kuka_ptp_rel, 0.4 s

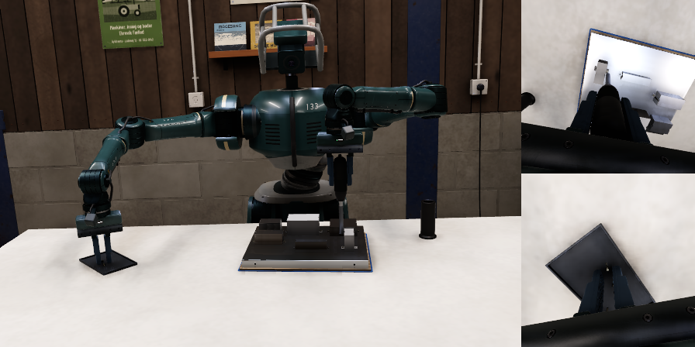R joints 93 61 -112 65 -80 73 -22, 504 -500 781, 0 1 -100, 40 -91 -1, 14. L joints 104 32 -91 93 -78 96 -122, 474 121 965, 0 0 -100, -6 -100 0, 33. Torso joints 296. Base. Camera 1792 35 1279, -97 -8 -21, -8 100 -5

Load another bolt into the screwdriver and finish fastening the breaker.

R: PTP_REL {A1 0.40, A2 -0.36, A3 0.34, A4 -0.51, A5 0.00, A6 0.59, A7 22.60}
R: GRIP(8.6)
L: GRIP(15.1)
